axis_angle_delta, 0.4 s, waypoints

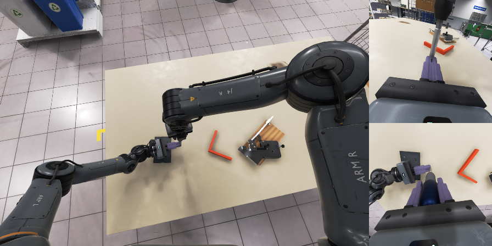R 407 21 217, 0 0 -100, 26 -96 0, 35. L 404 31 55, 26 -96 -11, -96 -26 0, 2. Base. Head 0 69. Camera 216 0 859, 36 0 -93, 0 -100 0

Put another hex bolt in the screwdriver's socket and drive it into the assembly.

right position: 0.1 0.0 -0.1; rotation: -0.06 -0.92 -0.39 0.5; gripper: 0.0
left position: 0.0 0.0 0.1; rotation: -0.90 -0.41 -0.17 0.3; gripper: 1.7
head: 0.1 0.0
